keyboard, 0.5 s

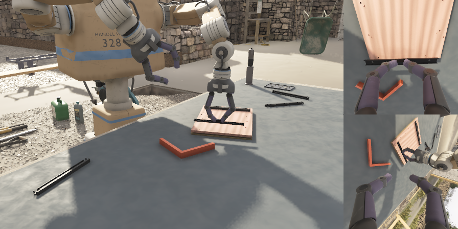R -5 174 873, 55 71 43, 56 -70 44, 40, tips 0 -28 146, 0 28 146. L 165 371 1030, -1 100 1, 97 2 -26, 11, tips 0 13 145, 0 -14 146. Base. Camera 1196, 0 33 95, 100 0 0

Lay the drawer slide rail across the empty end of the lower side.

R> x1 L> f14 s1 x11 thumb 0 1 1
